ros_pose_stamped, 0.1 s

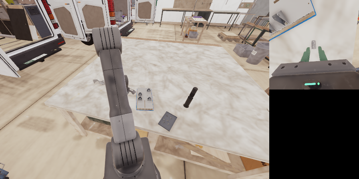R 507 -6 53, 0 0 -100, -86 50 0, 29. Base. Camera -86 -11 736, 73 -10 -68, -13 -99 0
pose: {position: {x: 0.5073, y: -0.0057, z: 0.0532}, orientation: {x: 0.498, y: -0.867, z: 0.000, w: 0.001}}
gripper: {position: 0.0285}
base: {forward: 0.0000, left: 0.0000, turn_left: 0.000}

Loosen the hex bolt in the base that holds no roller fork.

pose: {position: {x: 0.5087, y: -0.0091, z: 0.0581}, orientation: {x: 0.500, y: -0.866, z: 0.000, w: 0.001}}
base: {forward: 0.0001, left: 0.0002, turn_left: 0.000}
